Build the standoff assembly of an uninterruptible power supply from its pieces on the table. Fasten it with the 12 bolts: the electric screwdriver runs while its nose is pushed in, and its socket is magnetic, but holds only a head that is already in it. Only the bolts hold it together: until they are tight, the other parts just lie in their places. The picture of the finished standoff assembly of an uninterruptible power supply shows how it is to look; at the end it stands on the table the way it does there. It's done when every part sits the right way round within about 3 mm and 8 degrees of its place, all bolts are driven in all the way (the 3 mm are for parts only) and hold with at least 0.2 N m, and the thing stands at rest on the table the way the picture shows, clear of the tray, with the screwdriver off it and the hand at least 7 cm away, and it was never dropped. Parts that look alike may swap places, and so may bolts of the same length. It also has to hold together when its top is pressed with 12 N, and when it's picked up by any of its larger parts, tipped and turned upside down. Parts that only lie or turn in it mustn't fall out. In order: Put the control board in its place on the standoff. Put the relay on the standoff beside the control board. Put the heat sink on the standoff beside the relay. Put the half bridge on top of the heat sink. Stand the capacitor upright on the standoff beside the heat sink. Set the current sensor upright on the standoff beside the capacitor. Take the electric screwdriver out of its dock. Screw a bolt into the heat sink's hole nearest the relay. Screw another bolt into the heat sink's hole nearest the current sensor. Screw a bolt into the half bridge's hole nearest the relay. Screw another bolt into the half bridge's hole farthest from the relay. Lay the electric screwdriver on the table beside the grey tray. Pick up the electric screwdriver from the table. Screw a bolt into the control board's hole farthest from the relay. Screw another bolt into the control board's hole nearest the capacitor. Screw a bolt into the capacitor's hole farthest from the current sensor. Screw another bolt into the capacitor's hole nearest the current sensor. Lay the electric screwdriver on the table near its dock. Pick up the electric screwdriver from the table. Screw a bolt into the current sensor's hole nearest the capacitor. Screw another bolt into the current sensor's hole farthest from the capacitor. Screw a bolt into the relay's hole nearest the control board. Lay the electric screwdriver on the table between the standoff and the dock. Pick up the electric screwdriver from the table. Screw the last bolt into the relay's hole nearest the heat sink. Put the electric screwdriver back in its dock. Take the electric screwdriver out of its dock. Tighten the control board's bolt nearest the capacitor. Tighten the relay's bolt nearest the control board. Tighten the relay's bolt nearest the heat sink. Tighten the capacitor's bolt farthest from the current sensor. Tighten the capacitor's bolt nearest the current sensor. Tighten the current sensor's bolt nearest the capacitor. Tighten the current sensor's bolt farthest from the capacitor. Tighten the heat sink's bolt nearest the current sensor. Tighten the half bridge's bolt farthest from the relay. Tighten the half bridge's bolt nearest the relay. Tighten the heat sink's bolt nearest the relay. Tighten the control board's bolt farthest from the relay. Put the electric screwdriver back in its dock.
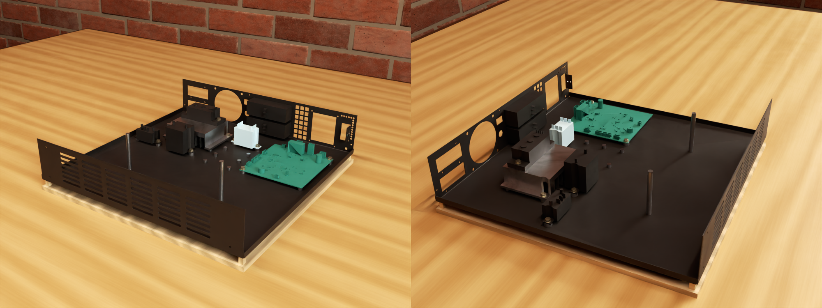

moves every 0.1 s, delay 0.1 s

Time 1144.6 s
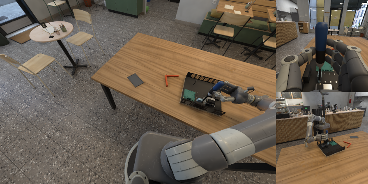C556 R635652357408500539539503592026t500471675i530520677m500520678r470520678e633592284 E512556

R499504500
R500503500
R499503500
R499502500
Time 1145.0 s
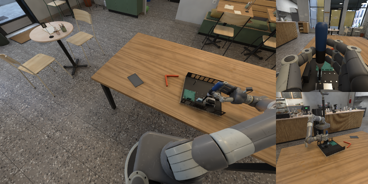C556 R635653357408500539539503592026t500471675i530520677m500520678r470520678e633593285 E512556

hold
hold
hold
hold
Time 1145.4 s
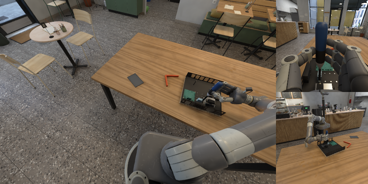C556 R635653357408500539539503592026t500470675i530520677m500520678r470520678e633593285 E512556

hold
hold
hold
Rt500524491
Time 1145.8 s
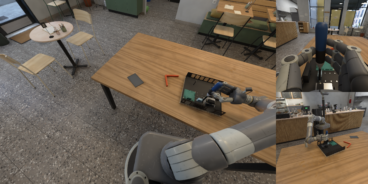C556 R635654357408500539538503592026t500470675i530520677m500520678r470520678e633593285 E512556

hold
hold
hold
hold
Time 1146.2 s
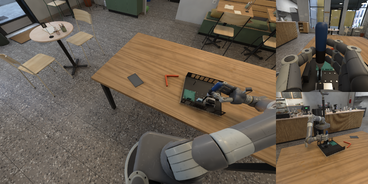C556 R635654357408500539539503592026t500471675i530520677m500520678r470520678e633593285 E512556

hold
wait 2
R500500500
hold
R500501500
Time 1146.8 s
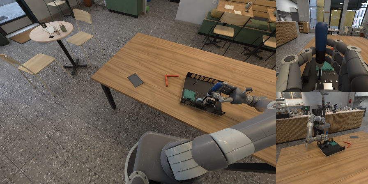C556 R635654357408500539539503592026t500471675i530520677m500520678r470520678e633594285 E512556

R500502500
R500502500
R500502500
R500501500
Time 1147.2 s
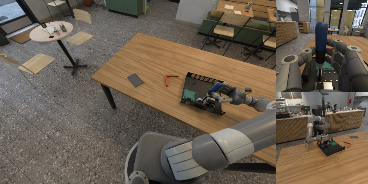C556 R635655357408500539539503592026t500471675i530520677m500520678r470520678e634594285 E512556

hold
hold
hold
Ri500490497
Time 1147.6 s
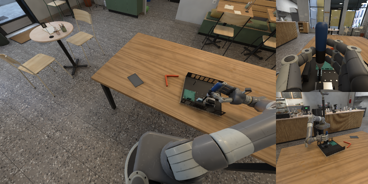C556 R635655357408500539539503592026t500471675i530520677m500520678r470520678e634595285 E512556

hold
hold
hold
hold
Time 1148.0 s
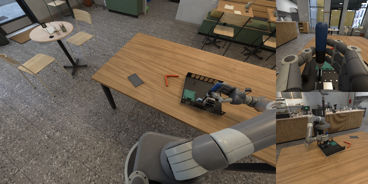C556 R635655357408500539539503592026t500471675i530520677m500520678r470520678e634595285 E512556

hold
hold
hold
hold
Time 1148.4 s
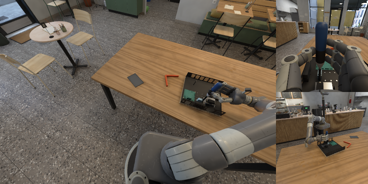C556 R635655357408500539539503592026t500471675i530520677m500520678r470520678e634595285 E512556

hold
hold
hold
R500499500
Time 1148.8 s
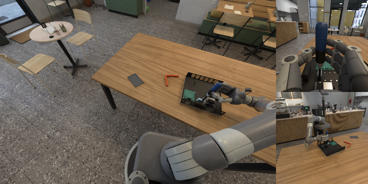C556 R635655357408500539539503592026t500471675i530520677m500520678r470520678e634595285 E512556

R500498500
R500497500
Ri500489496
hold
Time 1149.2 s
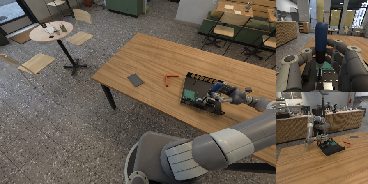C556 R635655357408500539539503592026t500471675i530520677m500520678r470520678e634594285 E512556

R500500500
hold
R500501500
hold
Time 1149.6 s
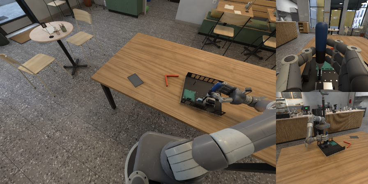C556 R635655357408500539539503592026t500471675i530520677m500520678r470520678e634594285 E512556

hold
hold
hold
hold
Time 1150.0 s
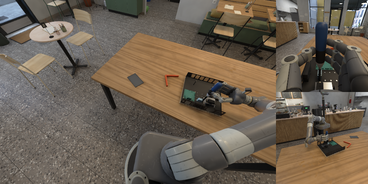C556 R635655357408500539539503592026t500471675i530520677m500520678r470520678e634595285 E512556

hold
hold
hold
hold
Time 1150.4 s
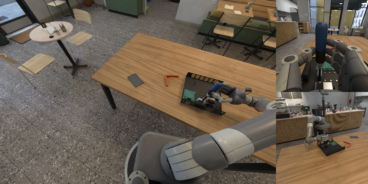C556 R635655357408500539539503592026t500471675i530520677m500520678r470520678e634595285 E512556

hold
hold
hold
hold
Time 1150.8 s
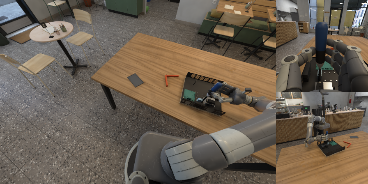C556 R635655357408500539539503592026t500471675i530520677m500520678r470520678e634595285 E512556

hold
hold
hold
R499498500
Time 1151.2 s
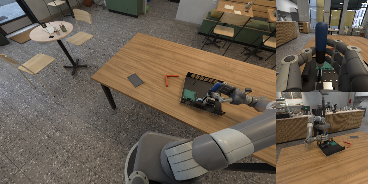C556 R635655357408500539539503592026t500471675i530520677m500520678r470520678e634595285 E512556

R499497500
hold
R500499500
R500500500
R500501500
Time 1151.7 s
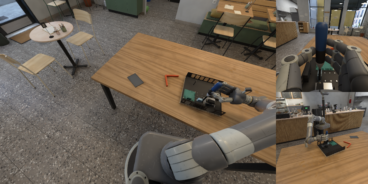C556 R635655357408500539539503592026t500471675i530520677m500520678r470520678e634594285 E512556

R500502500
hold
R500501500
hold
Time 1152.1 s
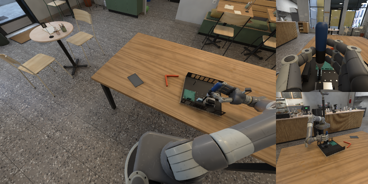C556 R635655357408500539539503592026t500471675i530520677m500520678r470520678e634595285 E512556

hold
hold
hold
hold
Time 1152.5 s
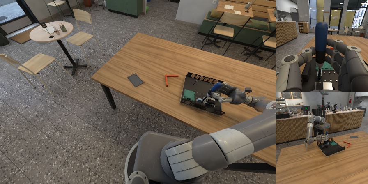C556 R635655357408500539539503592026t500471675i530520677m500520678r470520678e634595285 E512556

hold
hold
hold
hold
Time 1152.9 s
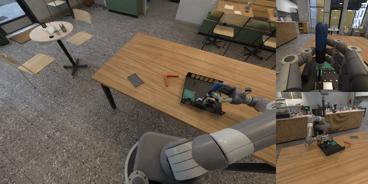C556 R635655357408500539539503592026t500471675i530520677m500520678r470520678e634595285 E512556

hold
hold
hold
hold
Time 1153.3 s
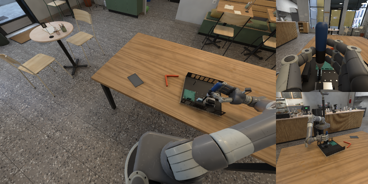C556 R635655357408500539539503592026t500471675i530520677m500520678r470520678e634595285 E512556

hold
R500499500
R500497500
R499497500
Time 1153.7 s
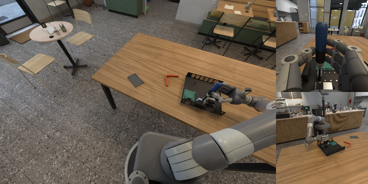C556 R635655357408500539539503592026t500471675i530520677m500520678r470520678e634595285 E512556

hold
hold
R500501501
R500501500
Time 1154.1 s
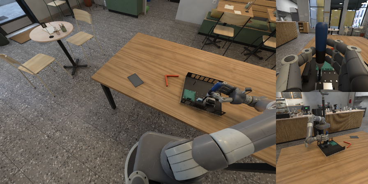C556 R635655357408500539539503592026t500471675i530520677m500520678r470520678e634594285 E512556

R501501500
hold
hold
hold
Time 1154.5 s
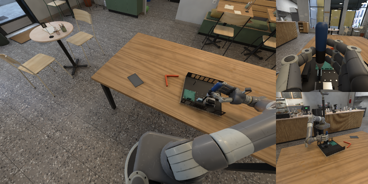C556 R635655357408500539539503592026t500471675i530520677m500520678r470520678e634595285 E512556

hold
hold
hold
hold
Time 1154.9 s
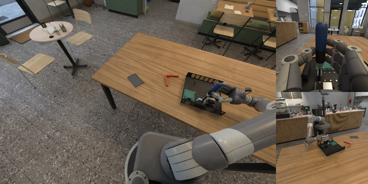C556 R635655357408500539539503592026t500471675i530520677m500520678r470520678e634595285 E512556

hold
hold
hold
hold
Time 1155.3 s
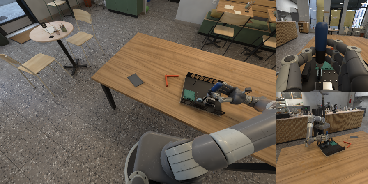C556 R635655357408500539539503592026t500471675i530520677m500520678r470520678e634595285 E512556

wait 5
R499500500
R500501500
hold
R500502499
R500503499
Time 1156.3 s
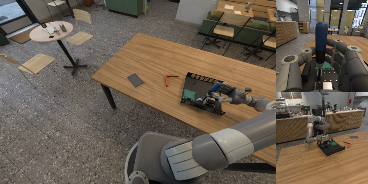C556 R635655357408500539539503592026t500471675i530520677m500520678r470520678e634595285 E512556

hold
hold
R500503500
hold
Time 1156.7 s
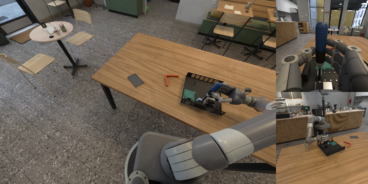C556 R635656357408499539539503592026t500471675i530520677m500520678r470520678e634595285 E512556

hold
hold
hold
R500503500
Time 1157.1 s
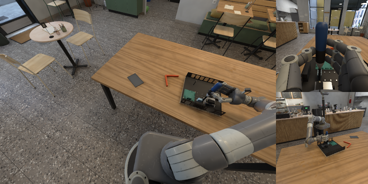C556 R635656357408499539539503592026t500471675i530520677m500520678r470520678e634596285 E512556

hold
hold
hold
hold
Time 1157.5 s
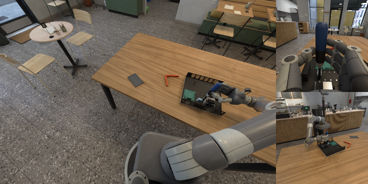C556 R635656357408499539539503592026t500471675i530520677m500520678r470520678e634596285 E512556

hold
hold
R499501500
R499499500
